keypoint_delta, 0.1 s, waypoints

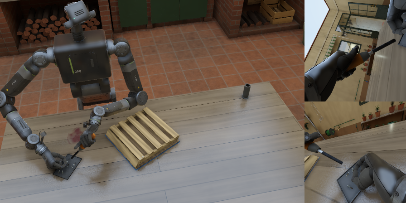R -528 1387 1010, 81 57 13, 17 0 -99, 0, tips 17 41 106, 19 53 108, 7 45 63, -10 43 56, -22 42 51. L -370 1260 989, 29 53 -79, 59 56 59, 0, tips 65 -96 78, 21 -31 76, 6 -28 63, -11 -27 59, -28 -41 71. Base. Camera 1415, -3 68 73, 100 4 0

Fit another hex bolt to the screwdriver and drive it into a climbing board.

R500500500499500501500500501t501504497i501495497m500500500r500500500l500500500 L483522499491499496492498497t499501502i501500496m500497496r500498496l500498499 B500500500
